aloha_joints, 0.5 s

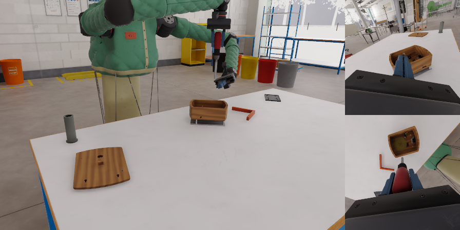R joints 96 10 -82 101 -83 97 -45, 638 200 380, 0 0 -100, -69 -72 0, 35. L joints 37 78 -67 124 18 16 -161, 615 264 158, 50 -86 -12, -81 -41 -41, 2. Torso joints 680. Camera 1578 -706 477, -78 53 -34, 56 83 1
[0.643, 1.367, -1.178, 2.168, 0.311, 0.287, -2.810, 0.02, 1.667, 0.175, -1.438, 1.764, -1.456, 1.694, -0.780, 0.32, 0.680]

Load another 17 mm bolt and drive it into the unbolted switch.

[0.677, 1.377, -1.198, 2.161, 0.251, 0.339, -2.779, 0.00, 1.658, 0.076, -1.452, 1.725, -1.472, 1.675, -0.716, 0.01, 0.680]
